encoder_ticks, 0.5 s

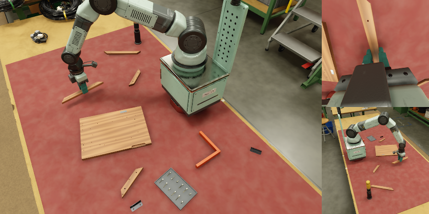R joints 32 59 0 90 1 31 -41, 452 -312 819, 1 0 -100, 14 -99 0, 22. Camera 552 655 1690, -33 -57 -76, -86 51 -1
2409,2714,2044,3074,2060,2403,1586,22

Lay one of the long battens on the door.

2281,2621,2018,3227,2104,2344,1734,0
